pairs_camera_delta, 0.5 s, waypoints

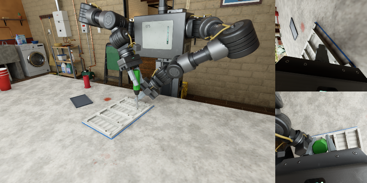R 4 -44 666, 39 92 10, -60 33 -72, 31. L -3 41 804, -66 59 46, 70 70 11, 0. Base. Camera 388, -3 -92 -40

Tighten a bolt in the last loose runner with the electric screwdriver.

R: position x=-40 y=-38 z=+56 rotation rx=+0.1 ry=+0.0 rz=+0.0 grip=-31 | L: position x=-1 y=+4 z=+2 rotation rx=-0.2 ry=+0.2 rz=-0.2 grip=+1 | base forward=+0 left=+0 turn_left=+0.0
